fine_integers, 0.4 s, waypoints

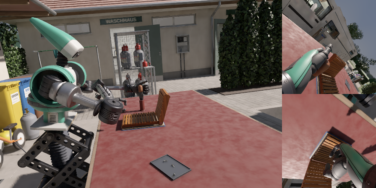R 401 11 139, 95 -11 -28, -24 29 -93, 13, tips 18 27 107, 17 67 108, 6 43 74, -10 40 66, -21 39 59. L 543 292 184, 0 -100 0, -100 0 0, 0, tips 65 -95 80, 23 -81 105, 5 -84 111, -13 -78 106, -32 -69 91. Base. Camera 359 -1144 481, 12 97 -22, 99 -14 -9
40103,1148,13946,-11142,16343,-9673,1269,1773,2725,10655,1725,6664,10786,639,4325,7427,-981,4015,6606,-2126,3938,5949,54253,29204,18428,12054,-12084,12116,0,6477,-9544,7957,2316,-8069,10464,451,-8367,11076,-1317,-7790,10597,-3173,-6862,9084,0,0,0

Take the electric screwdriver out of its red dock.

40122,1145,13973,-11143,16341,-9675,1318,1773,2688,10698,1711,6654,10777,638,4333,7446,-985,4020,6585,-2135,3882,5873,52278,28662,18456,12025,-12088,12107,0,6515,-9549,7894,2320,-8073,10459,448,-8374,11072,-1316,-7796,10603,-3199,-6851,9093,9,-4,-1
